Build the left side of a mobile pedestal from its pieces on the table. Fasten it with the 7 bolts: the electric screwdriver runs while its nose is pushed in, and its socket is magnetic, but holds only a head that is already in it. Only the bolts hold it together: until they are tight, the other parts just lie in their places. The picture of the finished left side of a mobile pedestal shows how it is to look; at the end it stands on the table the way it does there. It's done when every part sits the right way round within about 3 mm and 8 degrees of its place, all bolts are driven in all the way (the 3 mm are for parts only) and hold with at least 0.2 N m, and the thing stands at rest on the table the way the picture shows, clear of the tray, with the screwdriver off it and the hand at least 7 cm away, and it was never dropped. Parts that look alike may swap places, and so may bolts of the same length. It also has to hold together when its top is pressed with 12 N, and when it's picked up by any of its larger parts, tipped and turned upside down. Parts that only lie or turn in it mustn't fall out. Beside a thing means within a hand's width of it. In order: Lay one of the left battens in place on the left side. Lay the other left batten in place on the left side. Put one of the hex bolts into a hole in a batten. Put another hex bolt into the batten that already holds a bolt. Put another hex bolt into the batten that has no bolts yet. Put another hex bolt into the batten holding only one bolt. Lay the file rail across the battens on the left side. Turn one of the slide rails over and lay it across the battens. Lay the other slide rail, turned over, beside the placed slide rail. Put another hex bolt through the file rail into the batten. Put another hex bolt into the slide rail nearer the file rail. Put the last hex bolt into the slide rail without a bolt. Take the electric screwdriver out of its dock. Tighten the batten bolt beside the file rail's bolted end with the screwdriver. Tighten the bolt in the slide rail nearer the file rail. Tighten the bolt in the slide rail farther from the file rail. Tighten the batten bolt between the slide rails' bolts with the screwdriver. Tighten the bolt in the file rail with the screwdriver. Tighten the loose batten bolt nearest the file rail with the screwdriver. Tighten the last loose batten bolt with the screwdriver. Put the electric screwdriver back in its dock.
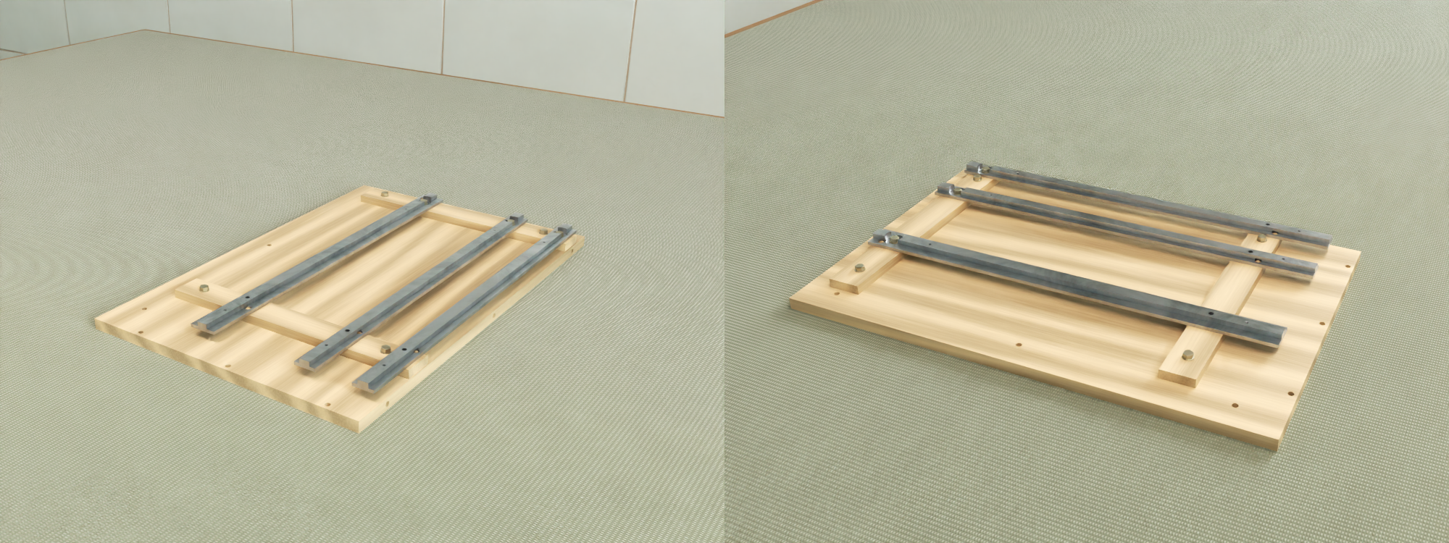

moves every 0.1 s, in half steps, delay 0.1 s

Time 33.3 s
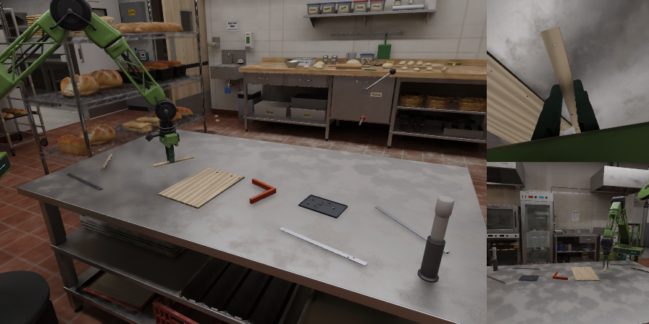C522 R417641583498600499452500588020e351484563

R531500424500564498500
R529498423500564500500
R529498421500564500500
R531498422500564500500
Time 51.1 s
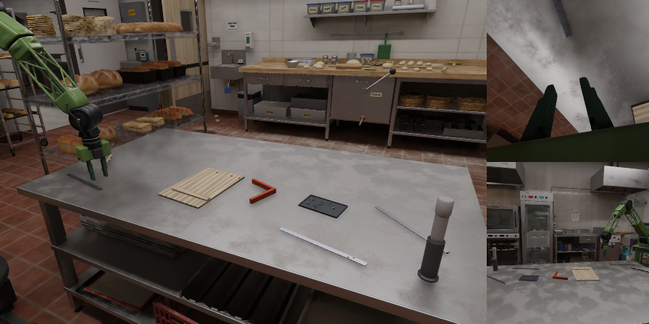C522 R357636536500600501570499571038e282483544

hold
hold
hold
hold
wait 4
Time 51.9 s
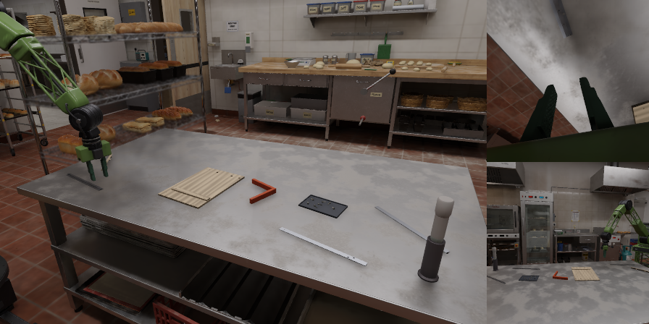C522 R357636536500600501570500571038e282484544

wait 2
R497500504500496500500
R495498509500490500500
R489496521500480500503
R481494534500466500500
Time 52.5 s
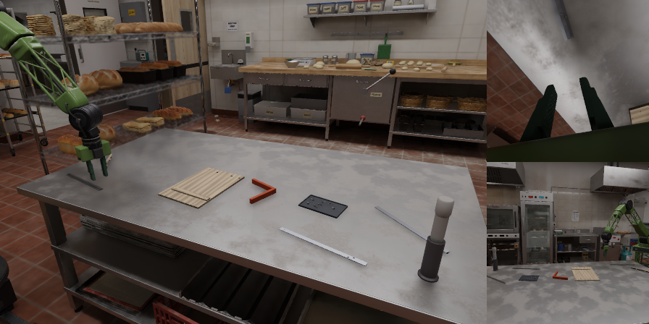C522 R356636538500600501566500575038e282483544

R475494547500454500507
R470494558500442500500
R465496566500436500504
R465492566500436500500
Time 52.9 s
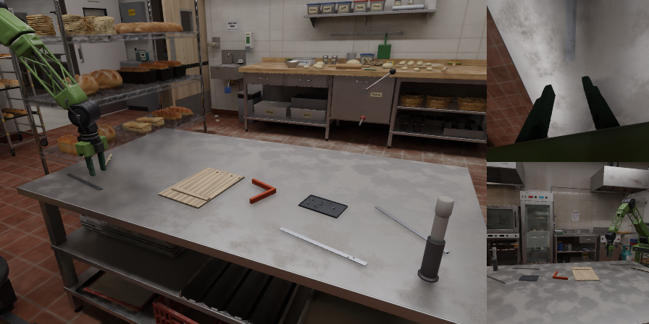C522 R350634549500600501533500595049e279479551

R465490566500436502505
R463492565500436502500
R463496563500436500504
R463496565500436500500
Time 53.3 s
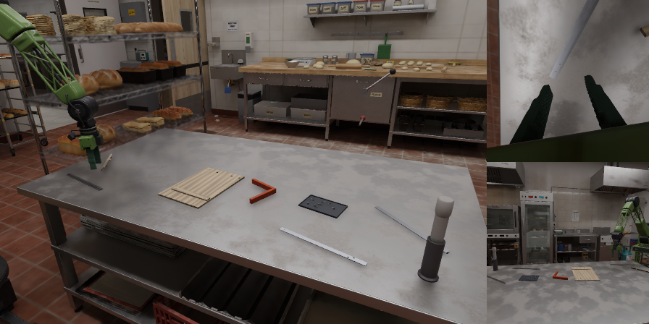C522 R342633564499600500483500599057e275475560

R463494565500436500505
R463494565500436502500
R463494563500436502504
R463494565500436500500
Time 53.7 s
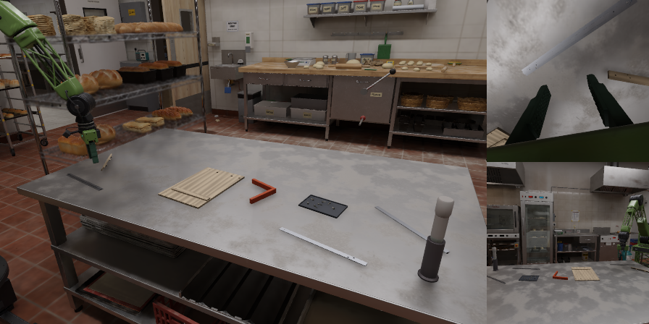C522 R333632578499600499438500578065e271471570

R463490565500434500504
R463492565500434502500
R465494566500436502505
R465494566500436500500
